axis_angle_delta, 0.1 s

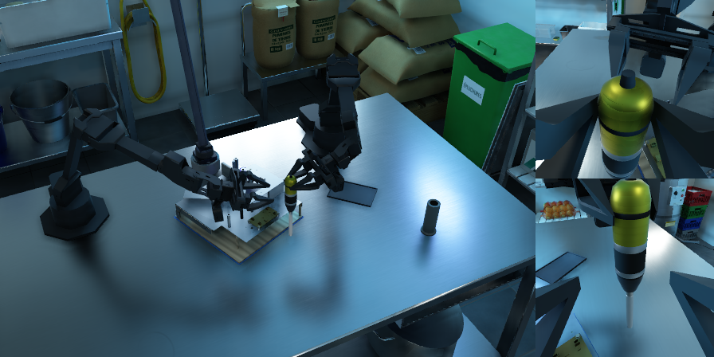R 461 27 219, 28 90 -32, 96 -29 4, 66. L 486 87 250, -2 -94 -35, -100 2 0, 35. Camera 1635 -504 1308, -71 32 -63, 42 91 -1

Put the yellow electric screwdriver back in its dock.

right position: -0.5 -2.3 0.8; rotation: -0.42 -0.77 0.49 6.8
left position: 2.0 2.5 1.9; rotation: 0.04 -0.12 0.99 4.4; gripper: 3.0
